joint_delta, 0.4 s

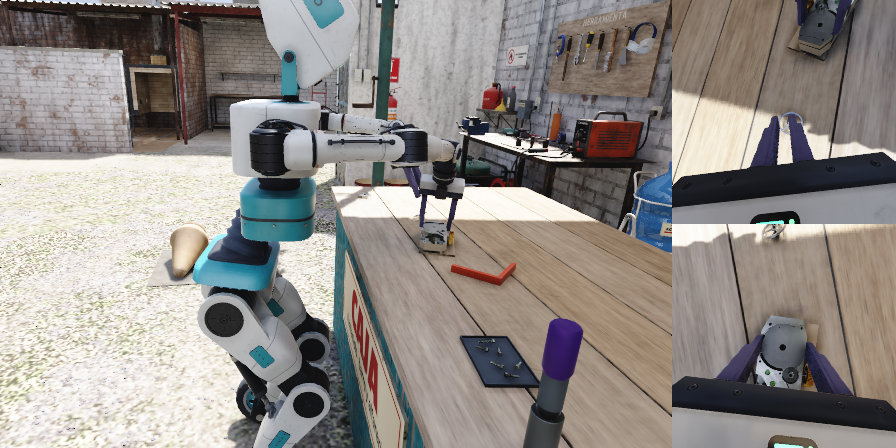R joints 91 -10 -102 52 -74 66 -17, 519 161 50, 2 30 -95, 97 -23 -5, 74. L joints 91 79 -95 91 -70 61 -61, 515 397 93, 35 -38 -86, -89 -42 -17, 17. Torso joints 272. Base. Camera 166 -1172 479, 2 95 -31, 100 -2 3

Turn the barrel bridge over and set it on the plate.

R504506496520494491513490 L500501500501500500500500 B500500500
